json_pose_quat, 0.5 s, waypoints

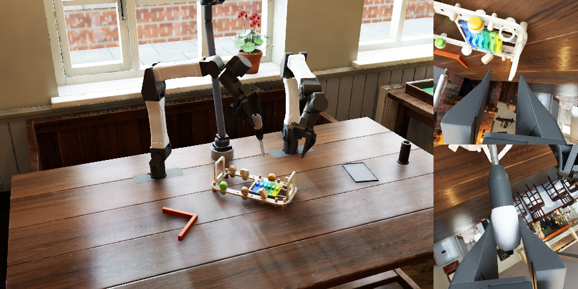R 319 9 293, 69 40 -60, -27 91 31, 34. L 332 176 142, 37 -56 -74, 76 64 -11, 40. Camera 1708 -642 952, -84 30 -44, 34 94 -1
{"right": {"position": [0.319, 0.009, 0.293], "rotation": [0.400, -0.061, 0.893, 0.199], "gripper": 0.034}, "left": {"position": [0.332, 0.176, 0.142], "rotation": [0.305, 0.374, 0.853, -0.197], "gripper": 0.040}}

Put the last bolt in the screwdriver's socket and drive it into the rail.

{"right": {"position": [0.392, 0.069, 0.248], "rotation": [0.361, -0.311, 0.865, 0.158], "gripper": 0.024}, "left": {"position": [0.362, 0.288, 0.131], "rotation": [0.205, 0.136, 0.963, -0.107]}}
